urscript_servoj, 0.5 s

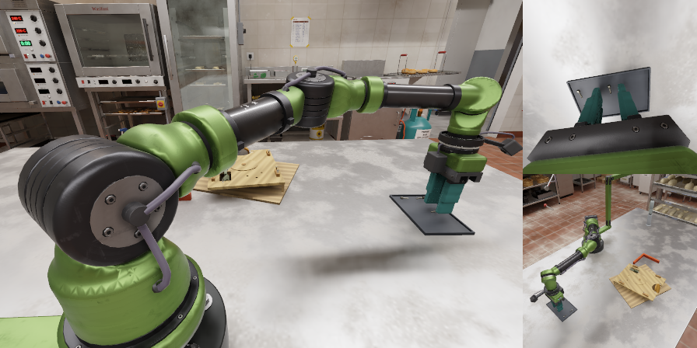R joints 37 82 -80 52 44 105 150, 263 -518 28, 0 0 -100, -100 3 0, 30. Camera -174 -122 314, 90 -2 -43, -3 -100 -1
servoj([0.6536, 1.4273, -1.3908, 0.9057, 0.7632, 1.8397, 2.6207])
rq_move(173)

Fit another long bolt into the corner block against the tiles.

servoj([0.6561, 1.4295, -1.3900, 0.9044, 0.7657, 1.8377, 2.6233])
rq_move(198)
